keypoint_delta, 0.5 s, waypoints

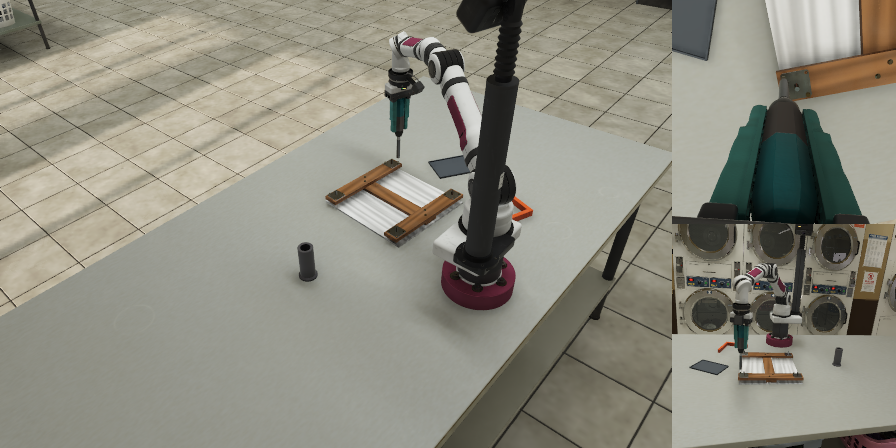R 148 816 1474, -1 100 -1, -90 -1 -44, 27. Camera 975, -3 62 78, 100 5 0

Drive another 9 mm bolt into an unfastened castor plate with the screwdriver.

R495501503476499491524500515
